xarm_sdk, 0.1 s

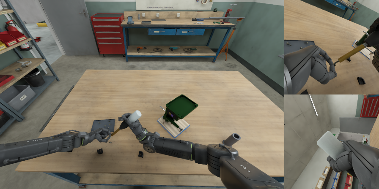R 425 88 249, -23 67 70, 97 22 11, 0, tips 15 44 98, 17 47 104, 4 37 100, -10 42 103, -24 61 92. L 408 175 83, -20 -86 -48, -96 7 27, 0, tips 14 -34 90, 16 -46 91, 5 -37 54, -8 -36 48, -18 -35 44. Base. Camera 136 2 677, 72 0 -69, 0 -100 0
right.set_servo_cartesian([424.6, 87.5, 249.2, 9.0, -44.8, -83.4])
right.set_gripper_position(0)
right.move_thumb(15.0, 44.3, 97.6)
right.move_index(17.5, 46.6, 104.5)
right.move_middle(4.2, 36.5, 99.9)
right.move_ring(-10.3, 41.9, 103.1)
right.move_little(-23.7, 61.3, 91.9)
left.set_servo_cartesian([407.7, 175.0, 82.5, 150.0, -56.7, -68.5])
left.set_gripper_position(0)
left.move_thumb(14.5, -34.2, 90.0)
left.move_index(16.1, -46.0, 91.0)
left.move_middle(5.4, -37.2, 54.3)
left.move_ring(-8.4, -35.6, 47.6)
left.move_little(-17.8, -34.8, 43.8)
base.move(0.0, 0.0, 0.0)

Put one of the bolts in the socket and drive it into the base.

right.set_servo_cartesian([423.6, 88.8, 248.5, 8.5, -44.5, -83.0])
right.move_thumb(22.3, 71.7, 74.6)
right.move_index(16.4, 18.0, 86.9)
right.move_middle(4.2, 36.0, 99.7)
right.move_ring(-9.8, 40.8, 102.3)
right.move_little(-23.7, 61.0, 91.9)
left.set_servo_cartesian([408.7, 168.8, 89.8, 150.1, -56.9, -68.8])
left.move_thumb(15.6, -36.4, 88.5)
left.move_index(16.7, -42.6, 88.9)
left.move_middle(5.3, -37.2, 53.8)
left.move_ring(-8.5, -35.8, 47.8)
left.move_little(-18.0, -35.1, 43.7)
